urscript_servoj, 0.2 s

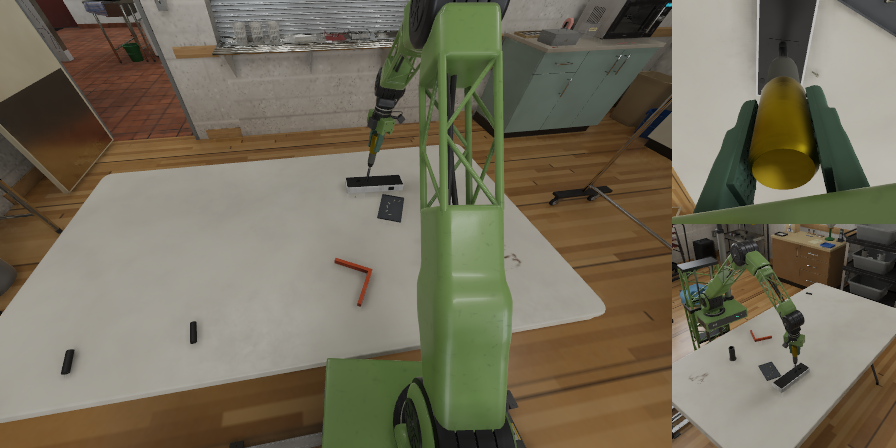R joints -3 42 87 8 54 60, 931 77 192, -5 12 -99, -89 -46 -2, 34. Torso joints 587. Base. Head 2 48. Camera 19 197 747, 67 2 -74, 3 -100 0
servoj([-0.0562, 0.7382, 1.5162, 0.1424, 0.9406, 1.0498])
rq_move(172)
set_torso([0.587])
set_base([0.000, 0.000, 0.0000])
set_head([0.0336, 0.8360])

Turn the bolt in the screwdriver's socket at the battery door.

servoj([-0.0571, 0.7391, 1.5195, 0.1366, 0.9348, 1.0544])
rq_move(255)
set_base([0.000, 0.000, -0.0001])
